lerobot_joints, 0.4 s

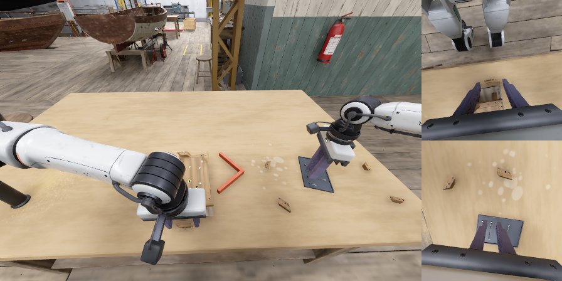R joints 107 63 -121 95 -84 73 -44, 464 -384 799, 0 0 -100, 96 -29 0, 26. L joints 89 27 -98 130 -102 85 -74, 305 69 807, 9 0 -100, -2 100 0, 64. Torso joints 283. Base. Camera 153 -3 1257, 73 -2 -68, -3 -100 0
{"right_j1.pos": 106.5, "right_j2.pos": 62.6, "right_j3.pos": -121.1, "right_j4.pos": 95.2, "right_j5.pos": -83.7, "right_j6.pos": 73.1, "right_j7.pos": -43.7, "right_grip.pos": 20, "left_j1.pos": 88.6, "left_j2.pos": 26.5, "left_j3.pos": -98.2, "left_j4.pos": 130.3, "left_j5.pos": -101.6, "left_j6.pos": 85.4, "left_j7.pos": -74.2, "left_grip.pos": 50, "t1.pos": 283.3, "forward.pos": 0.0, "left.pos": 0.0, "turn_left.pos": 0.0}

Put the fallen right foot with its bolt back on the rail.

{"right_j1.pos": 106.5, "right_j2.pos": 62.6, "right_j3.pos": -121.1, "right_j4.pos": 95.2, "right_j5.pos": -83.6, "right_j6.pos": 73.1, "right_j7.pos": -43.7, "right_grip.pos": 20, "left_j1.pos": 87.4, "left_j2.pos": 26.4, "left_j3.pos": -99.4, "left_j4.pos": 129.7, "left_j5.pos": -103.5, "left_j6.pos": 84.7, "left_j7.pos": -74.0, "left_grip.pos": 48, "t1.pos": 283.2, "forward.pos": 0.0, "left.pos": 0.0, "turn_left.pos": 0.0}
